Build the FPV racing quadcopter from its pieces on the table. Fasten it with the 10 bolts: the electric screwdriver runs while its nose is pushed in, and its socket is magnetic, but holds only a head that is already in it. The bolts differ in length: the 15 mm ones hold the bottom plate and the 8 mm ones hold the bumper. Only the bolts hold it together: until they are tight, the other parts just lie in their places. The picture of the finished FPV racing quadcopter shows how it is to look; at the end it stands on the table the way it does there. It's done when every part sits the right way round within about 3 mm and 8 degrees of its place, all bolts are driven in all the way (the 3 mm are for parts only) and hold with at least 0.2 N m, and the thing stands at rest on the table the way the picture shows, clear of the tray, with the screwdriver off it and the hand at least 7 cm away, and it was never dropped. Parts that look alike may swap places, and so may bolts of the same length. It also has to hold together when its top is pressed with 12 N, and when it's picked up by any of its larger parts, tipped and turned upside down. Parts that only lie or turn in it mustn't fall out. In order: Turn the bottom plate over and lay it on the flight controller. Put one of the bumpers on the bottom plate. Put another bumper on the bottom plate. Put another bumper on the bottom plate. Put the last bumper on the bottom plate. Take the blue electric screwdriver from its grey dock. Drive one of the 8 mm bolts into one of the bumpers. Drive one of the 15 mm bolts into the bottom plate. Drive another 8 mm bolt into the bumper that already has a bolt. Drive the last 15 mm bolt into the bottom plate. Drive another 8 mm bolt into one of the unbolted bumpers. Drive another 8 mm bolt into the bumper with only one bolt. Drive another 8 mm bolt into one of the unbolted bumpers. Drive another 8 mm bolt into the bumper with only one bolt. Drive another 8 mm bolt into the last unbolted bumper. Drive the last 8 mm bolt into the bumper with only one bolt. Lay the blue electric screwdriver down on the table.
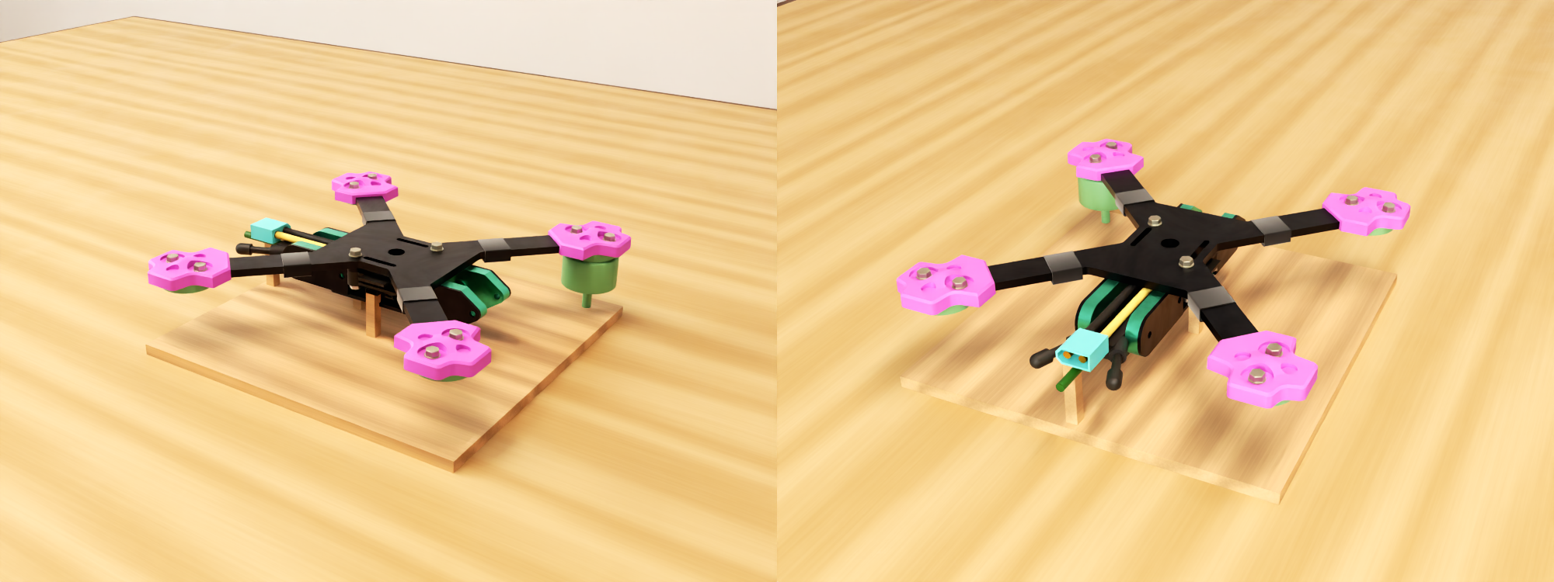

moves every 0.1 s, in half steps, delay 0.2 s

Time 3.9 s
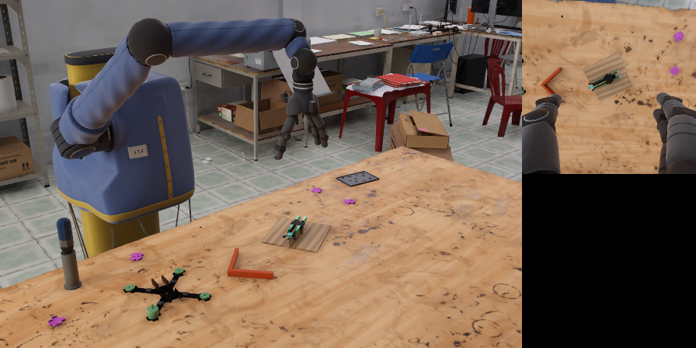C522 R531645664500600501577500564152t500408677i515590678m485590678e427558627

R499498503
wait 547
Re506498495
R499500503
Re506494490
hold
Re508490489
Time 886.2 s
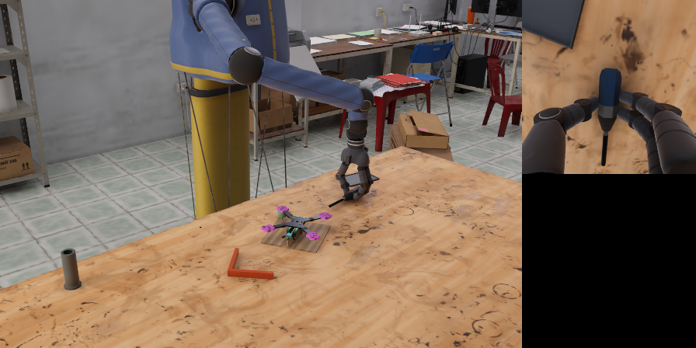C522 R586715734500600497573498432028t500474677i515524677m485523678e488591711

hold
hold
R501498502t500517494i500487496m500488496
Rt500505499i500496499m500496499
Rt500499500i500501500m500501500
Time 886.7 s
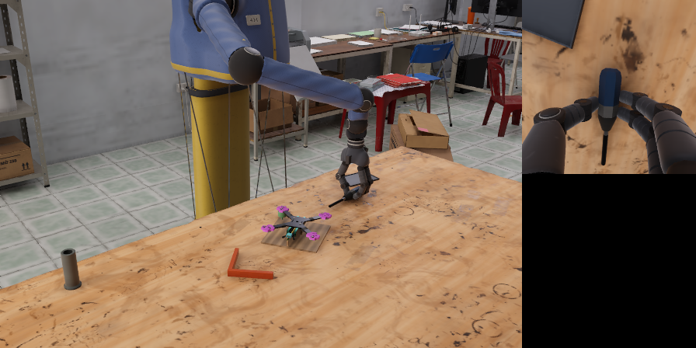C522 R586715734500600497573498432028t500473677i515524677m485523678e488591711

Rt500498500i500502500m500502500
Rt500497500i500503500m500503500
Rt500496500i500504500m500505500
Rt500494499i500506500m500507500
Ri500505500m500506500
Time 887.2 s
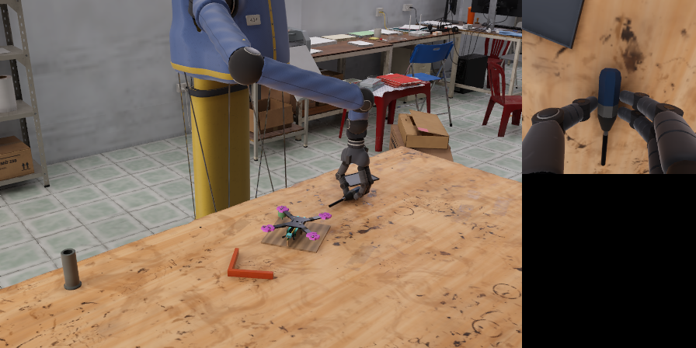C522 R586715734500600497573498432035t500470677i515527677m485527678e488591711

Rt500498500
Ri500502500
hold
R499502503503502501500
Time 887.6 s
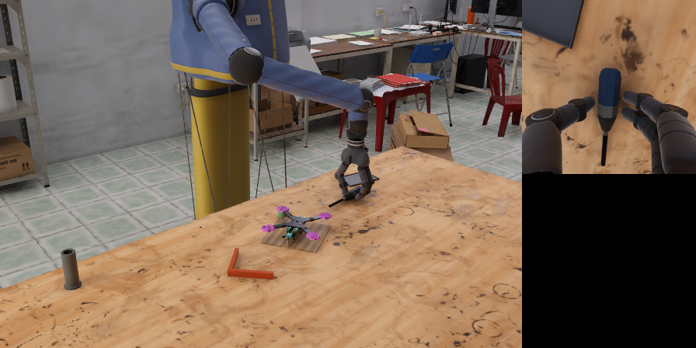C522 R586715734500600497573498432046t500465677i515533678m485533678e488591711

R499506503505502502500
R500508500505502502500
R500504500
R501502502
hold
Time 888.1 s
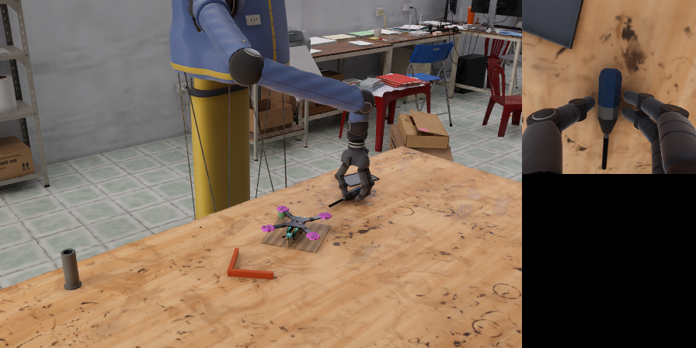C522 R586717734499600500572501431046t500465677i515533678m485533678e488592712

R499498503
Rt500506500i500496501m500496501
hold
Rt500506500i500496500m500495500
R499500503t500506500i500494500m500494500
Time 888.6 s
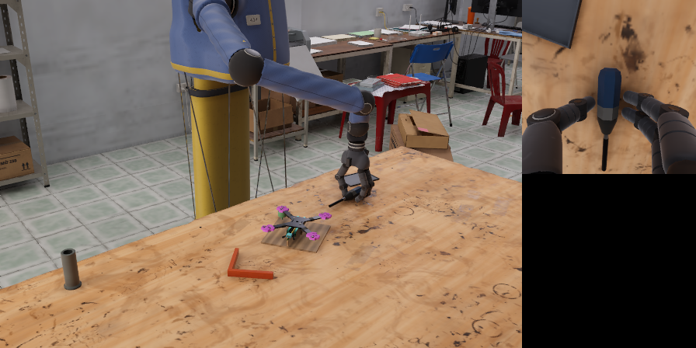C522 R586716733499600500572501431040t500469677i515531678m485532679e488592712

Rt500500499
Ri500495500m500494500
Rt500499500i500494500m500493500
Ri500499500m500493499
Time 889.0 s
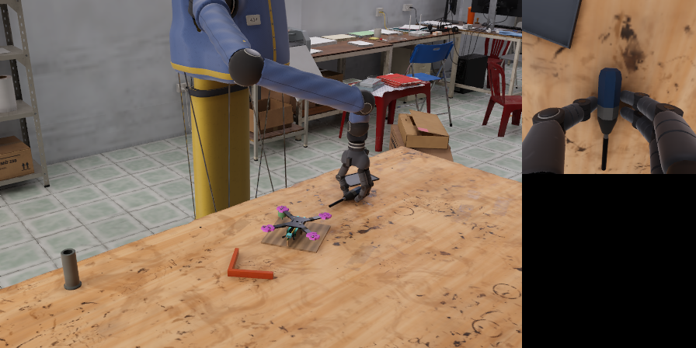C522 R586716733499600500572501431035t500471677i515526678m485529679e488592712

Rm500493499
Rm500493499
Rt500501500i500499500m500499500
Rt500511497i500491498m500493498
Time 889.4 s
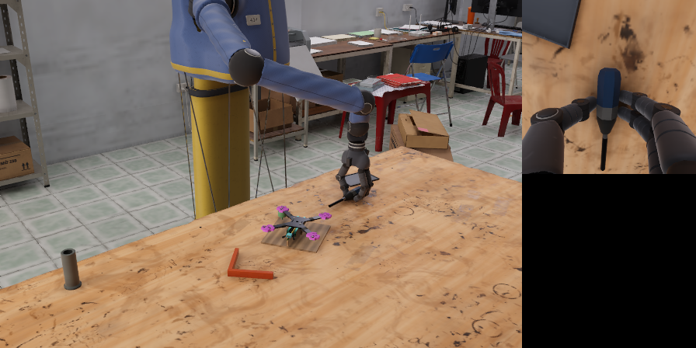C522 R586716733499600500572501431032t500470677i515524678m485524678e488592712

Rt500520493i500485495m500486495
Rt500525490i500480493m500480493
Rm500481493
R497496504i500479493m500480493
hold
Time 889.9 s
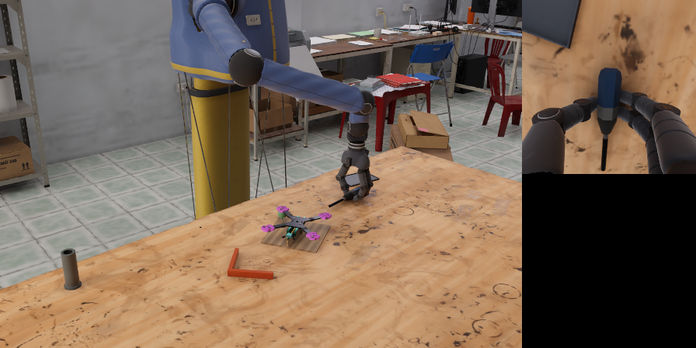C522 R586717733499600500572501431028t500473676i515523678m485523678e488592712

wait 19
Ri500479492
hold
hold
hold
Rt500523492
hold
hold
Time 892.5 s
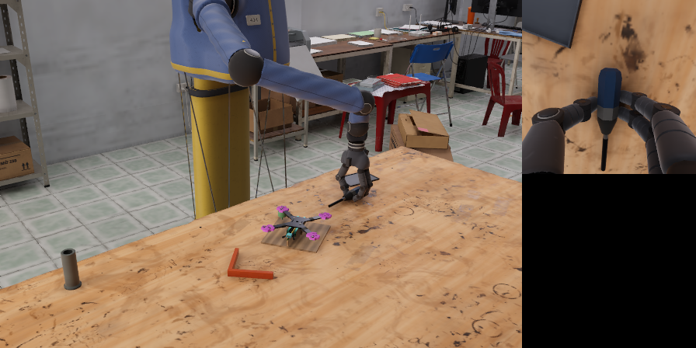C522 R586717733499600500572501431028t500473676i515523678m485523678e488592711

Rt500523491
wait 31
Rm500480492
hold
hold
hold
hold
hold
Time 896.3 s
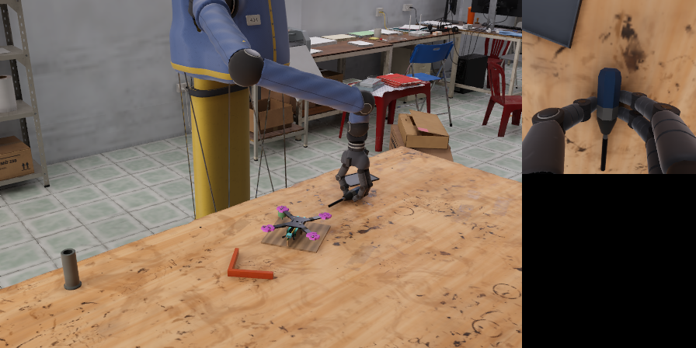C522 R586717733499600500572501431028t500472676i515523678m485523678e488592712

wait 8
R501486502
R501474502
R504460503
R504450505500498500500e507464492
R504450505500488500500e515444490
R504456505501478502500e517446494
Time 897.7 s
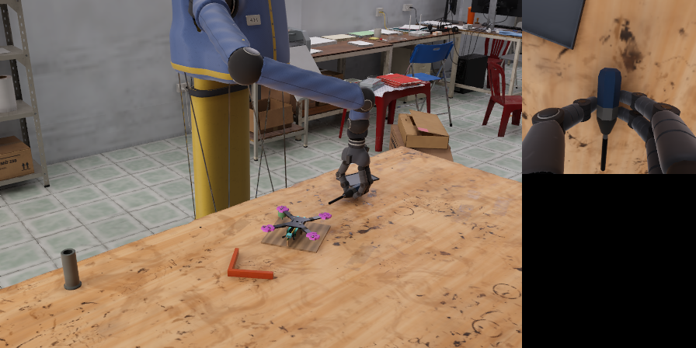C522 R587710734499600500573501431028t500472676i515523678m485522678e488588710

R505456506501464502500
R508448507500450500500
R509436505500438500500e510450493
R509428505500430500500
